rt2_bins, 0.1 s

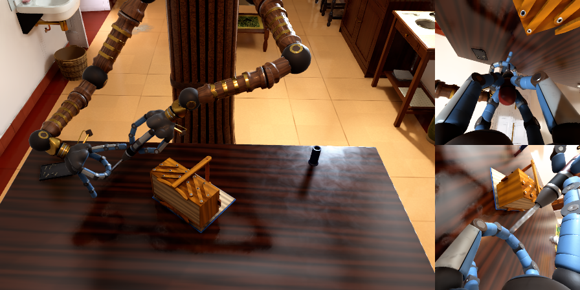R 691 -355 921, 6 84 -54, 98 6 19, 0, tips 0 -7 163, 138 0 164, 0 7 163, -136 0 166. L 661 -235 1043, 14 -73 -67, 44 66 -62, 28, tips 0 23 177, 23 0 177, 1 -24 178, -24 -1 178. Base. Camera 1720 48 1982, -75 2 -66, 1 100 2

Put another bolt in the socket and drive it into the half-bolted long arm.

0 128 128 128 128 128 128 255 128 129 127 128 128 129 128 127 127 128 128 128 128 128 128 126 138 138 239 128 128 128 128 128 128 128 128 128 128 128 128 128 128 128
